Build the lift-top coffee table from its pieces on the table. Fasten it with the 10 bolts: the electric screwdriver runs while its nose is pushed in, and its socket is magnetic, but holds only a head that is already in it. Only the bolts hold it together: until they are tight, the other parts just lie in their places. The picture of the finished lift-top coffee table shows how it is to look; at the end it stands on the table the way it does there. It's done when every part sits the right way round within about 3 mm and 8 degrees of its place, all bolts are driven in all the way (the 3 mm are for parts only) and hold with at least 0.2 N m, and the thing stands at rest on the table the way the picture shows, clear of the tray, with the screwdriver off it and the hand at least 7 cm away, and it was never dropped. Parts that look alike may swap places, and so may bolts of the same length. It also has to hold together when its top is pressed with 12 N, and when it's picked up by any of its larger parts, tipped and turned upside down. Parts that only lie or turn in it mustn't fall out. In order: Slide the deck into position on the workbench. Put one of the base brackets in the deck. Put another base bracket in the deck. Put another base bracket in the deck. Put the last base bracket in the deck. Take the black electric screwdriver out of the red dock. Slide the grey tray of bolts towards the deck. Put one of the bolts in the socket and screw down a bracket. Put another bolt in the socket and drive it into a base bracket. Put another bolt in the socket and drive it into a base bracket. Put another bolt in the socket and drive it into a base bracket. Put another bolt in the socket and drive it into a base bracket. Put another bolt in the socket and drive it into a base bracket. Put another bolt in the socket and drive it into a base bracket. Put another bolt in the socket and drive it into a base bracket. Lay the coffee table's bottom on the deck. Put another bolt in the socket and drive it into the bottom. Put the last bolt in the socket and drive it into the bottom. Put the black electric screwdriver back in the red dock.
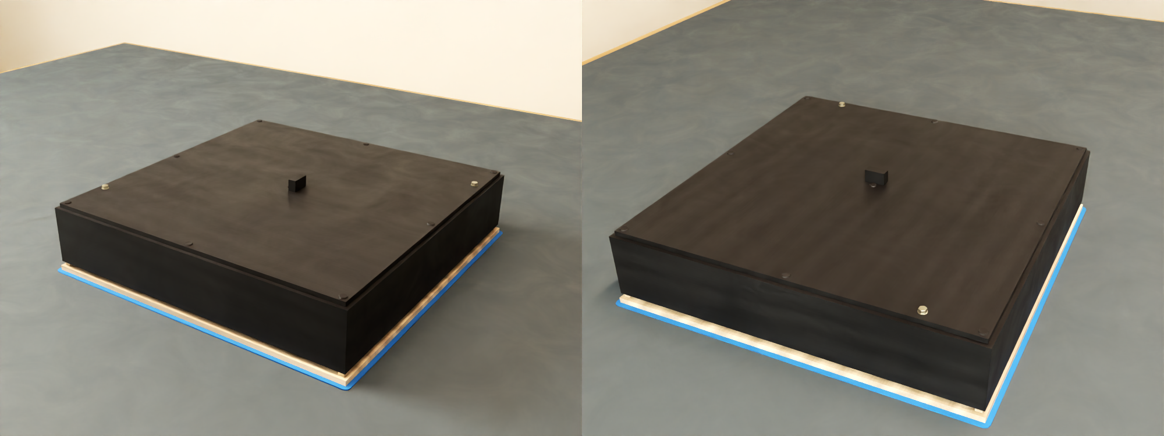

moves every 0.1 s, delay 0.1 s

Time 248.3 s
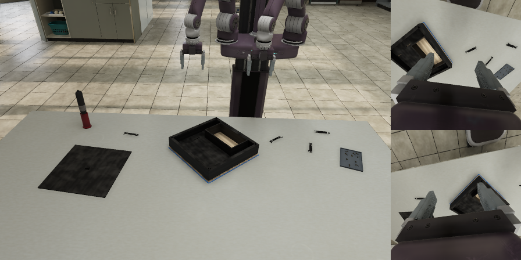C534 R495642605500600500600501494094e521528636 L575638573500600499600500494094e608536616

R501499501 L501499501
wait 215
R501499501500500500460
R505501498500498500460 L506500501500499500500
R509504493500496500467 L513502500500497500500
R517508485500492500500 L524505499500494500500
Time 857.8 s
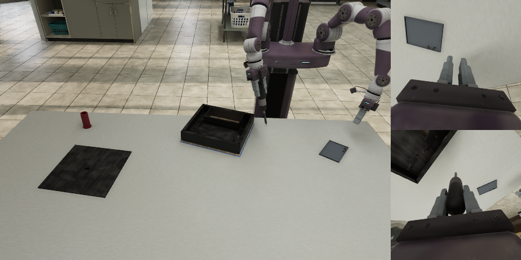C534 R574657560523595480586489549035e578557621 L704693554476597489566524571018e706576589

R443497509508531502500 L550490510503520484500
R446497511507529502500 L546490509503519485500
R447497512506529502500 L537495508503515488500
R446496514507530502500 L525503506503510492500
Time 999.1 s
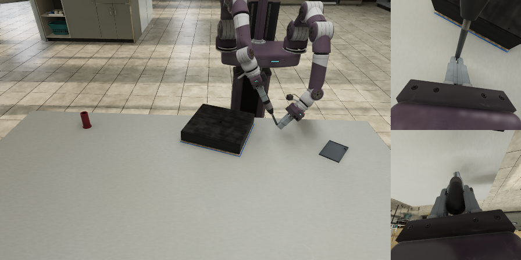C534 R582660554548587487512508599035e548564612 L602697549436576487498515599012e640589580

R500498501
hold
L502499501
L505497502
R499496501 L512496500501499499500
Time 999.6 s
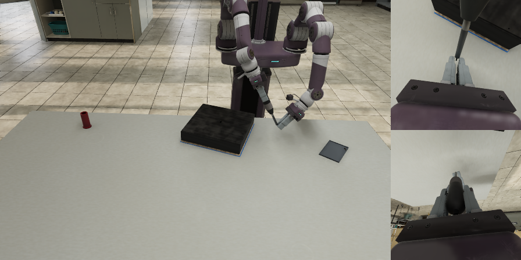C534 R582660554548587487512508599035e548564612 L603698549436576488498515599010e640589580

R498494502 L520497497502496498500
R492492501501503500500 L530500492504492495500
R484490500503508501500 L538504488507488493490
R472491497506515502500 L545508484509485491500
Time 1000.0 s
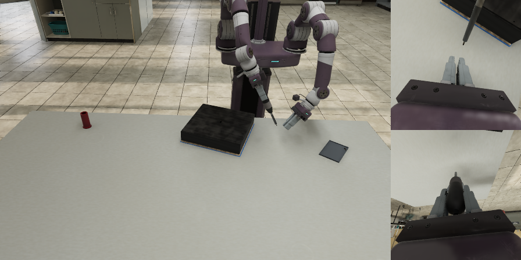C534 R579658554546588487517506598035e547562613 L615697546441580486489509599010e646587579

R460494496508522503500 L551511482510482489500
R453497495510527504500 L555511483510481488500
R450497496510529504500 L557510484510480488500
R448498497511531504500 L558509486510480488500
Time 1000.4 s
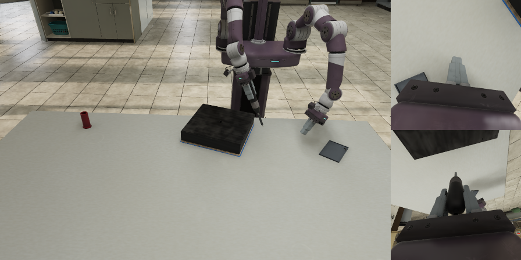C534 R563656552538591484546496589035e543559614 L634702539456588485468500595000e653587577

R446497498511532504500 L558508487510481487500
R445497499510533504500 L557506488510481487500
R446497501510533504500 L556505490509481487500
R447497503509532503500 L555503492508481487500
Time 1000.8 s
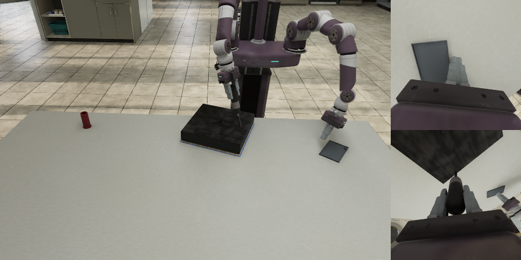C534 R538656551524596484584488553035e535555612 L660705533477597489440494580000e663590573

R449496504509531503500 L556502494508481487500
R450495505508530504500 L552501495508483488500
R448494507508531504500 L547502496507485489500
R449494508508531504500 L536505498505488491500
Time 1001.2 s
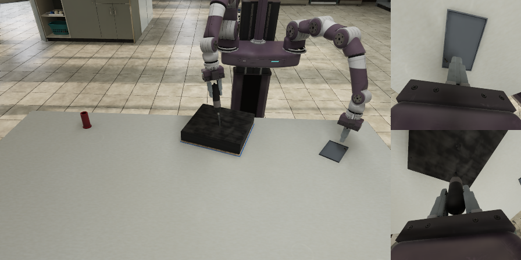C534 R520655553514598488598488516035e530555611 L679706530492600496423497564000e668593573

R451494509508530504500 L525509500503491493500
R452495509507529505500 L514510500502495495500
R452493510506530505500 L505509501
R458495511506526504500 L501506500
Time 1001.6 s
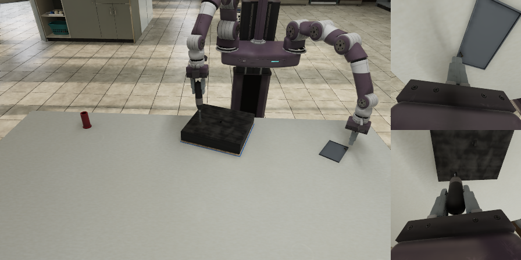C534 R500653556505600495596494473035e523555610 L689710530500600500417500555000e670600573

R467498509505521503500
R478502507503514503500
R489504504501507502500e493501494
R496502502500503501500
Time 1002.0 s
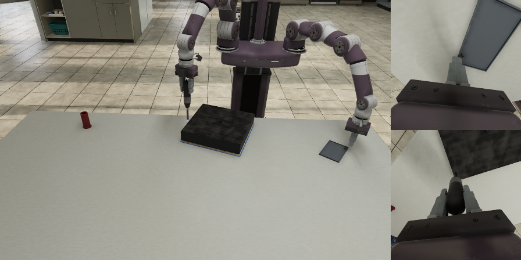C534 R488653559500600500586500449035e518556608 L689711530501600500417501555000e670602573

hold
hold
hold
hold
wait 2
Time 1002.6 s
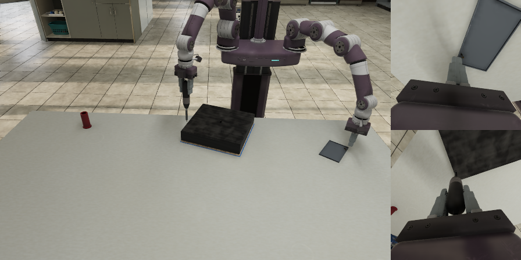C534 R487654559499600500585501447035e517556608 L689711530501600500417501556000e670602573

hold
hold
hold
hold
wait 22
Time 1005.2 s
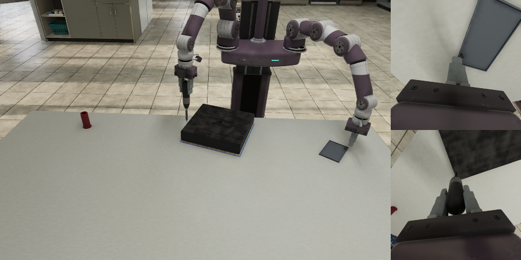C534 R487654559499600500585501447035e517556607 L689711530501600500417501556000e670602573

hold
hold
hold
hold
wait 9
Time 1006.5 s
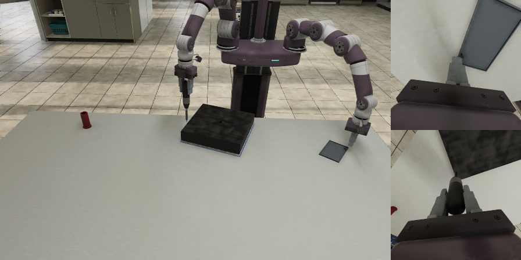C534 R487654559499600500585501447035e517556607 L689711530501600500417501556000e670602573

hold
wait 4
R500499501
R500503502
R501507502
